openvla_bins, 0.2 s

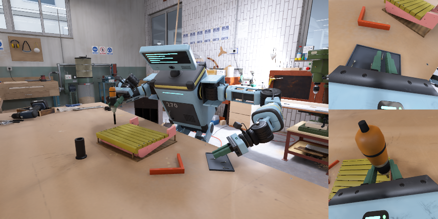R -282 -27 1032, -40 71 -57, -87 -10 49, 35. L 223 192 804, -86 48 18, 8 -22 97, 13. Base. Camera 1153, 0 -98 -22

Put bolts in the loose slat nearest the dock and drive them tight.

128 128 128 128 128 128 0 128 131 129 128 128 128 30 128 128 128
